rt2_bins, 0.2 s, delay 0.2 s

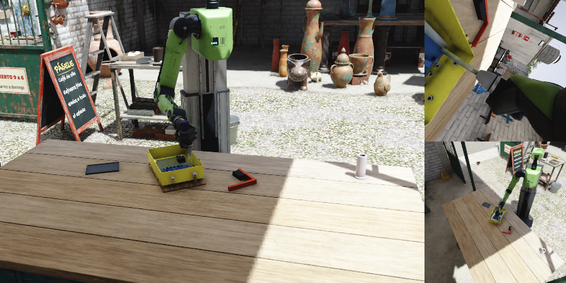R 610 -349 951, 73 -66 -17, 66 75 -1, 0, tips 37 65 102, 19 34 73, 6 33 71, -9 29 66. Base. Camera 2179 -751 1590, -88 30 -37, 34 94 -3

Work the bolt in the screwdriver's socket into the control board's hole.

0 128 128 128 128 128 128 255 128 128 128 128 128 128 128 128 128 128 128 128 128 128 128
